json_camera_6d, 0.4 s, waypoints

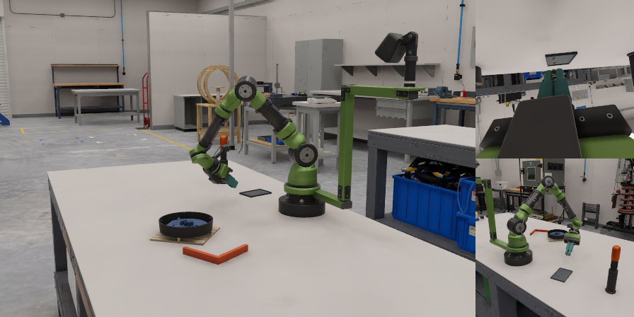R -18 99 2005, 58 51 64, -71 -8 70, 6. Camera 513, 0 -98 -17
{"arm": {"position": [-0.018, 0.099, 2.005], "rotation": [-0.408, 0.858, -0.313, -0.708, -0.081, 0.701], "gripper": 0.006}}

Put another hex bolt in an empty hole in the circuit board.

{"arm": {"position": [-0.092, 0.114, 1.875], "rotation": [-0.505, 0.663, -0.552, -0.755, -0.030, 0.655], "gripper": 0.000}}
